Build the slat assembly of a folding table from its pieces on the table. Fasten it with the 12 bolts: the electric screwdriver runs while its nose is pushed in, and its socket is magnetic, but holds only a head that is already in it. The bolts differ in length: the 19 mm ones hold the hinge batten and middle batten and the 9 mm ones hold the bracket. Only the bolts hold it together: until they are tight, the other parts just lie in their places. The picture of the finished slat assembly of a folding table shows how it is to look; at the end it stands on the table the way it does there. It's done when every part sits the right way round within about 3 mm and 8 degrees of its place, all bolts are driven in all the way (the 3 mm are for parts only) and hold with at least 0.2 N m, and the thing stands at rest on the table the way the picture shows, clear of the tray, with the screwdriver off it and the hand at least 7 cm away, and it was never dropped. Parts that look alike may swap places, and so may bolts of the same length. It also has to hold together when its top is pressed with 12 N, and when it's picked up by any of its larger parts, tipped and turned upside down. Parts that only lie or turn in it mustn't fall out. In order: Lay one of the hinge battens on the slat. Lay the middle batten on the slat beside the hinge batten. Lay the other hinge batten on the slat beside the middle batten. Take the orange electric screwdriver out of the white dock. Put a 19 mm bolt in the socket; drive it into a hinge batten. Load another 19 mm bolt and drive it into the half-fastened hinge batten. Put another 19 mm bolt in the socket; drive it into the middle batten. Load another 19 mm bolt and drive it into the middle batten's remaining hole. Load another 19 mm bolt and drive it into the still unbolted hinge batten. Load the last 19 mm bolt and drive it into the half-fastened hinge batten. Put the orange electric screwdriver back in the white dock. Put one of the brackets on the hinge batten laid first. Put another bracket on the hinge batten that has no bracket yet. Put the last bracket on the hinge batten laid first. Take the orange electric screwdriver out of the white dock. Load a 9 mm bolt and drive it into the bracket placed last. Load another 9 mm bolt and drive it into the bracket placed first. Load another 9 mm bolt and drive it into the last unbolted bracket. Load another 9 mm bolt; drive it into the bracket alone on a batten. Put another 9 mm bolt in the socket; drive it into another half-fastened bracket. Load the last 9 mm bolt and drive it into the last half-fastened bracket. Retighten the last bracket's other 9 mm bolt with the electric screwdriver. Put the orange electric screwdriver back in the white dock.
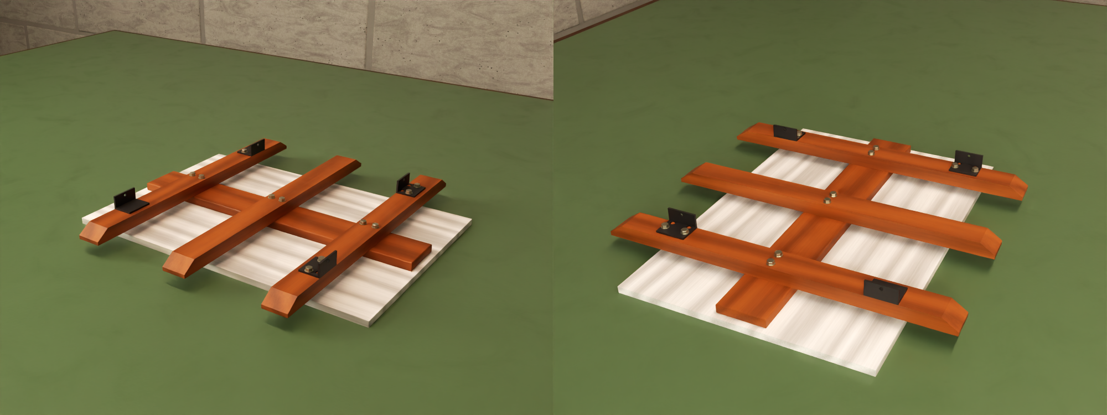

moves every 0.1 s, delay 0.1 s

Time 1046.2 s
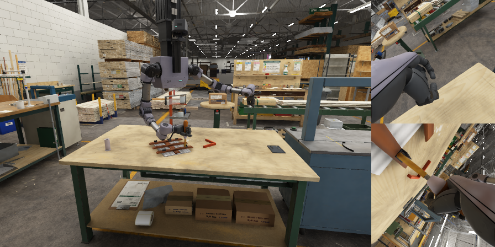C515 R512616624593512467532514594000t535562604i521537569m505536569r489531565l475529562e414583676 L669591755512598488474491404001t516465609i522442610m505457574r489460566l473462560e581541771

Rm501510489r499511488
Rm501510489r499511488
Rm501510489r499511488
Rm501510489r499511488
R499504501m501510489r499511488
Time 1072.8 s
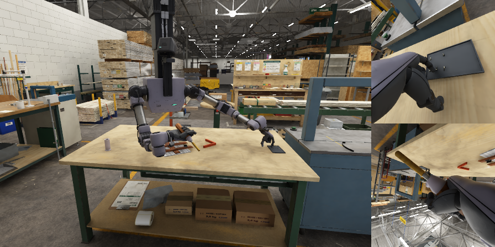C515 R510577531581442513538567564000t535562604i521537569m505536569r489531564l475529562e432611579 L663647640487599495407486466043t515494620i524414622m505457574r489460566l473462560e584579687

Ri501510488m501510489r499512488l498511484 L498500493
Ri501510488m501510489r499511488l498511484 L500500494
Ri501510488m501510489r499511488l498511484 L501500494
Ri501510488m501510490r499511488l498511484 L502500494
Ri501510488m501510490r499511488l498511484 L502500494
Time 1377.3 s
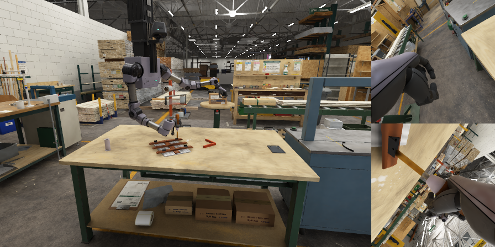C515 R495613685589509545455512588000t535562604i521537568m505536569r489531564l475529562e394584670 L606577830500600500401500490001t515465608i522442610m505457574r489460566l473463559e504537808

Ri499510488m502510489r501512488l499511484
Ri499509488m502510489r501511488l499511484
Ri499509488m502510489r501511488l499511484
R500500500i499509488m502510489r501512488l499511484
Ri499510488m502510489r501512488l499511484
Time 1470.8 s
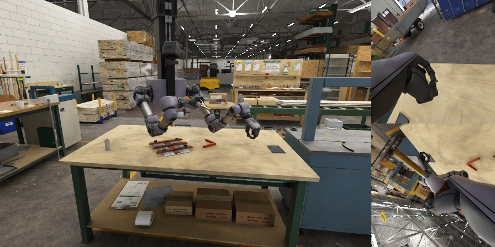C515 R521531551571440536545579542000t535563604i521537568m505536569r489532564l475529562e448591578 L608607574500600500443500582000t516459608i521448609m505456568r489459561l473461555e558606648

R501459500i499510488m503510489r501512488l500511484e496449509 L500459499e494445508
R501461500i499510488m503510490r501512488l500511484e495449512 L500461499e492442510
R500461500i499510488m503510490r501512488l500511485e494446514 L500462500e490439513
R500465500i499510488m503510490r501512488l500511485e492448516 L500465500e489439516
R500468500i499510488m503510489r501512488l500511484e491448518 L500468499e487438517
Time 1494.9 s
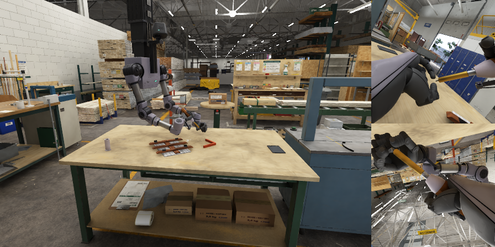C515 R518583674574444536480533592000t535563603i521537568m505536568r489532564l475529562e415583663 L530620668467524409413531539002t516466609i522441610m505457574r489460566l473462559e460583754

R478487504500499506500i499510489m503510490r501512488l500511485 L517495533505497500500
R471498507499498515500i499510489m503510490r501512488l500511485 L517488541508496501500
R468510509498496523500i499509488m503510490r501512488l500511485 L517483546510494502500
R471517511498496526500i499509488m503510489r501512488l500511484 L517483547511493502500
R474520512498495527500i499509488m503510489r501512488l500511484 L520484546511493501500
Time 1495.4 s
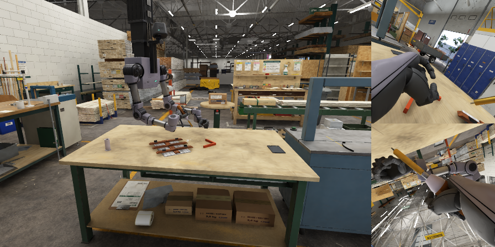C515 R506581677582459539472530591000t535563603i521537568m505536569r489532564l475529562e402585667 L537617684472533410411526537002t516466609i522441610m505457574r489460566l473462559e458584766

R475522513498495527500i499510488m503510489r501512488l500511485 L521486545511494501500
R474525512498495527500i499510489m503510490r501512488l500511485 L520486545511494501500
R475528511498496526500i499510489m503510490r501512488l500511485 L519485545511494501500
R482530509499497519500i499510488m503510490r501512488l500511484 L519484545511493501500
R490530505499498510500i499509488m503510489r501512488l500511484 L521484547511493501500
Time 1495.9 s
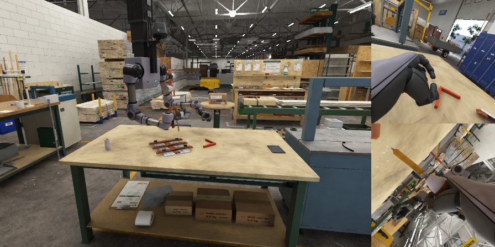C515 R493595683589501546454516588000t535563603i521537568m505536569r489532564l475529562e390586668 L547610708481550415406517531002t516466609i522441610m505457574r489460566l473462559e457581784

R497521502i499509488m503510489r501512488l500511484 L521484547511494501500
Ri499510488m503510489r501512488l500511485 L520485548511494501500
R501501500i499510488m503510490r501512488l500511485 L520484548511494501500
Ri499510489m503510490r501512488l500511485 L520483548511493501500
Ri499510489m503510490r501512488l500511484 L520483546511493501500
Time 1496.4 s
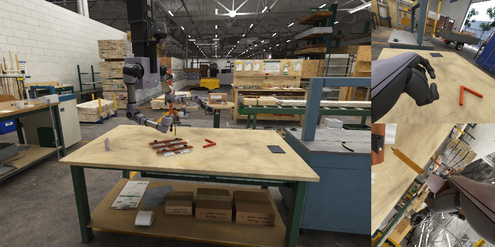C515 R491604684588508548452513587000t535563603i521537568m505536568r489532564l475529562e389585668 L557602733489565425403509522002t516466609i522441610m505457574r489460566l473462559e462572804

Ri499510488m503510489r501512488l500511484 L520484546511494501500
Ri499509488m503510489r501512488l500511484 L520485546511494501500
Ri499509488m503510489r501512488l500511485 L519484546511494501500
Ri499510488m503510490r501512488l500511485 L519484547511493501500
Ri499510488m503510490r501512488l500511485 L519485546511494501500i500501500
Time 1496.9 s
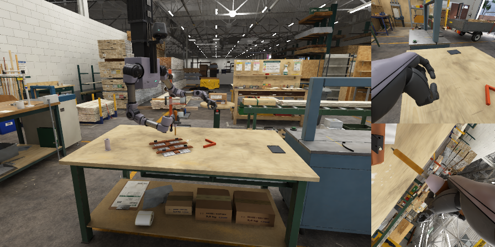C515 R491604684588508548452513587000t535563603i521537568m505536568r489532564l475529562e389586668 L568594758495579438401504513002t516466609i522441610m505457574r489460566l473462559e468556821

Ri499510489m503510490r501512488l500511484 L519485545511494502500
Ri499510488m503510489r501512488l500511484 L519484545512493502500
Ri499510488m503510489r501512488l500511485 L518484544512493501500
Ri499510488m503510489r501512488l500511485 L519485546511494501500
Ri499510488m503510490r501512488l500511485 L520485546511494501500
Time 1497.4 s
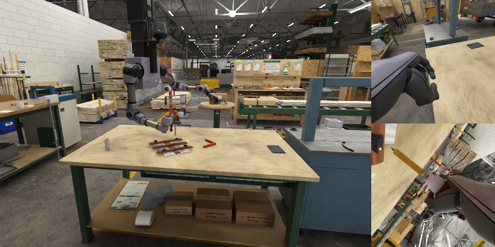C515 R491604684588508548452513587000t535563603i521537568m505536568r489532564l475529562e389585668 L577586782499589455400500501002t516466609i522442610m505457574r489460566l473462559e474541830

Ri499510488m503510490r501512488l500511484 L520485546511494501500
Ri499510488m503510490r501512488l500511484 L520486545512494501500
Ri499510489m503510489r501512488l500511485 L520488547512493501500
Ri499510489m503510489r501512488l500511485 L521487547512493501500
Ri499510488m503510489r501512488l500511485 L521486545511494501500
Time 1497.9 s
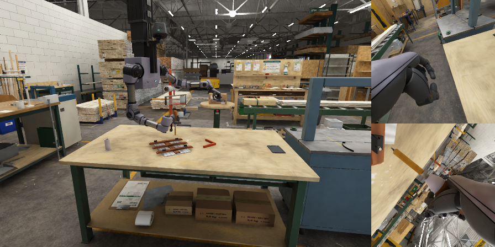C515 R491604684588508547452513587000t535563603i521537568m505536568r489532564l475529562e389585668 L588579810501597475401498489002t516466609i522442610m505457574r489460566l473462559e482536828

Ri499509488m503510490r501512488l500511484 L521485544512494501500
Ri499509488m503510490r501512488l500511484 L520485545512493501500
Ri499510488m503510490r501512488l500511485 L519487545512493501500
Ri499510488m503510489r501512488l500511485 L520491544512494501500
Ri499510489m503510489r501512488l500511485 L516503531509496501500
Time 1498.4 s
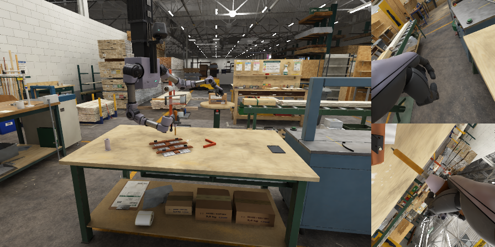C515 R491604684588508547452513587000t535563603i521537568m505536569r489532564l475529562e389585668 L597572832501600492402499478002t516466609i522442610m505457574r489460566l473462559e493537819

Ri499510489m503510489r501512488l500511484 L508519515
Ri499510488m503510490r501512488l500511484 L502523504503499500500
Ri499509488m503510490r501512488l500511484 L500514500
Ri499509488m503510490r501512488l500511485
Ri499510488m503510489r501512488l500511485 L501500500
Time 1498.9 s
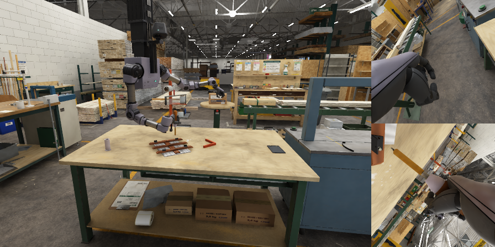C515 R490604684588509547452513587000t535563603i521537568m505536568r489532564l475529562e389586668 L601577840500600500403500474002t516466609i522442610m505457574r489460566l473462559e500538811

Ri499510489m503510489r501512488l500511485
Ri499510489m503510489r501512488l500511484
Ri499510488m503510490r501512488l500511484
Ri499509488m503510490r501512488l500511485
Ri499509488m503510490r501512488l500511485
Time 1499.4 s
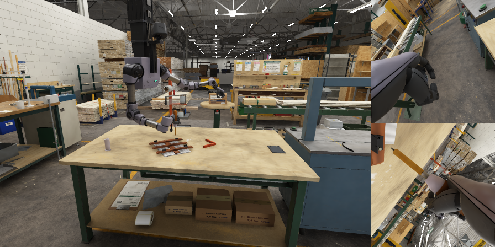C515 R491604684588508547452513587000t535563603i521537568m505536568r489532564l475529562e389585668 L601577841500600500403500474002t516466609i522442610m505457574r489460566l473462559e500538811

Ri499510488m503510489r501512488l500511485
Ri499510488m503510489r501512488l500511484
Ri499510489m503510489r501512488l500511484
Ri499510489m503510490r501512488l500511485
Ri499510488m503510490r501512488l500511485
Ri499509488m503510490r501512488l500511485
Ri499509488m503510489r501512488l500511484
Ri499510488m503510489r501512488l500511484
Ri499510488m503510489r501512488l500511484
Ri499510489m503510490r501512488l500511485
Ri499510489m503510490r501512488l500511485
Ri499510488m503510490r501512488l500511485
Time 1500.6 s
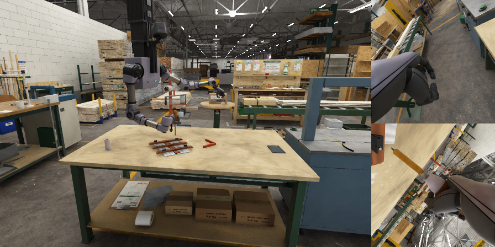C515 R491604684588508547452513587000t535563603i521537568m505536569r489532564l475529562e389585668 L601577840500600500403500474002t516466609i522442610m505457574r489460566l473462559e500538811

Ri499509488m503510489r501512488l500511484
Ri499509488m503510489r501512488l500511484
Ri499510488m503510489r501512488l500511484
Ri499510489m503510490r501512488l500511485
Ri499510489m503510490r501512488l500511485
R500504500i499510489m503510490r501512488l500511485
R500509499i499509488m503510490r501512488l500511484
R499512499i499509488m503510489r501512488l500511484
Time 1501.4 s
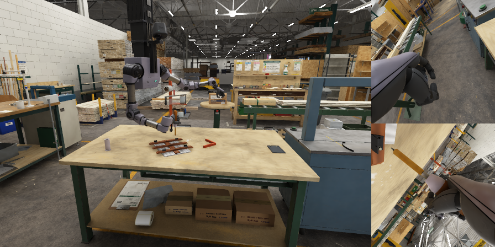C515 R491605684588508547452513587000t535563603i521537568m505536569r489532564l475529562e389585668 L601577840500600500403500474002t516466609i522442610m505457574r489460566l473462559e500538811

R499512499i499509488m503510489r501512488l500511484
R499509500i499510488m503510489r501512488l500511485
Ri499510489m503510490r501512488l500511485
Ri499510489m503510490r501512488l500511485
Ri499510488m503510490r501512488l500511484
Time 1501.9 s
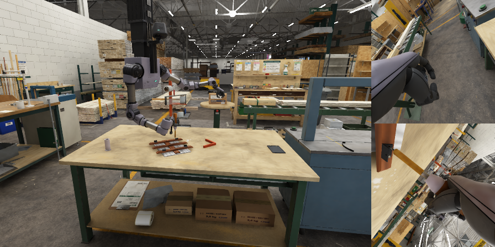C515 R490610684588508548452513587000t535563603i521537568m505536568r489532564l475529562e390586667 L601577841500600500403500474002t516466609i522442610m505457574r489460566l473462559e500538811

Ri499509488m503510489r501512488l500511484
Ri499509488m503510489r501512488l500511485
Ri499510488m503510489r501512488l500511485
Ri499510488m503510490r501512488l500511485
Ri499510489m503510490r501512488l500511484
Ri499510489m503510490r501512488l500511484
Ri499510488m503510490r501512488l500511485
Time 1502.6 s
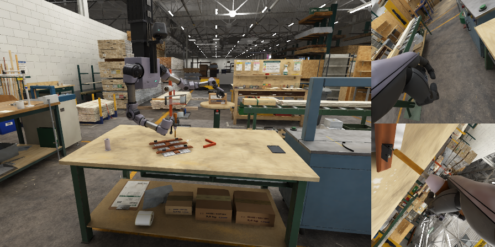C515 R490610684588508547452513587000t535563603i521537568m505536568r489532564l475529562e390586667 L601577840500600500403500474002t516466609i522442610m505457574r489460566l473462559e500538811

Ri499509488m503510489r501512488l500511485
Ri499509488m503510489r501512488l500511485
Ri499510488m503510489r501512488l500511484
Ri499510488m503510490r501512488l500511484
Ri499510489m503510490r501512488l500511485
Ri499510489m503510490r501512488l500511485
Ri499510488m503510490r501512488l500511485
Ri499509488m503510489r501512488l500511484
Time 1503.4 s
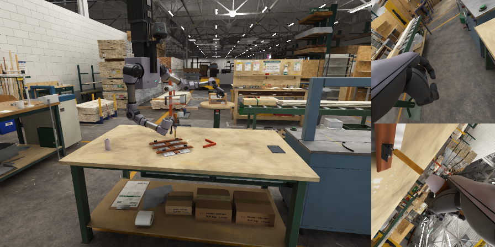C515 R490610684588508547452513587000t535563603i521537568m505536568r489532564l475529562e390586667 L601577840500600500403500474002t516466609i522442610m505457574r489460566l473462559e500538811

Ri499509488m503510489r501512488l500511484
Ri499510488m503510489r501512488l500511484
Ri499510489m503510490r501512488l500511485
Ri499510489m503510490r501512488l500511485
Ri499510489m503510490r501512488l500511485
Ri499509488m503510489r501512488l500511484
Ri499509488m503510489r501512488l500511484
Ri499509488m503510489r501512488l500511484
Ri499510488m503510490r501512488l500511485
Ri499510489m503510490r501512488l500511485
Ri499510489m503510490r501512488l500511485
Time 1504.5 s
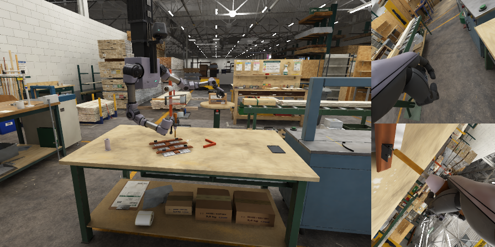C515 R490610684588508547452513587000t535563603i521537568m505536568r489532564l475529562e390586667 L601577840500600500403500474002t516466609i522442610m505457574r489460566l473462559e500538811

Ri499510488m503510490r501512488l500511484
Ri499509488m503510489r501512488l500511484
Ri499509488m503510489r501512488l500511485
Ri499510488m503510489r501512488l500511485
Ri499510489m503510490r501512488l500511485
Ri499510489m503510490r501512488l500511484
Ri499510488m503510490r501512488l500511484
Ri499509488m503510489r501512488l500511485
Ri499509488m503510489r501512488l500511485
Ri499510488m503510489r501512488l500511485
Ri499510489m503510490r501512488l500511484
R500501500i499510489m503510490r501512488l500511484
R500503500i499510489m503510490r501512488l500511485
R500504500i499509488m503510490r501512488l500511485
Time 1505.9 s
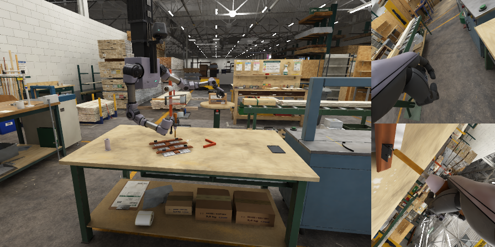C515 R490610684588508547452513587000t535563603i521537568m505536568r489532564l475529562e390586667 L601577840500600500403500474002t516466609i522442610m505457574r489460566l473462559e500538811

R500503500i499509488m503510489r501512488l500511485
R500503500i499509488m503510489r501512488l500511484
R501502500i499510488m503510489r501512488l500511484
R501502500i499510488m503510490r501512488l500511485
R501501499i499510489m503510490r501512488l500511485
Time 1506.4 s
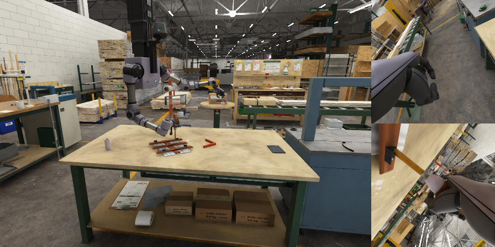C515 R490612684588508547452513587000t535563603i521537568m505536568r489532564l475529562e390586667 L601577840500600500403500474002t516466609i522442610m505457574r489460566l473462559e500538811

R500501499i499510489m503510490r501512488l500511485
R500501500i499510489m503510490r501512488l500511484
R500502500i499509488m503510489r501512488l500511484
R500502500i499509488m503510489r501512488l500511484
R500499500i499509488m503510489r501512488l500511485
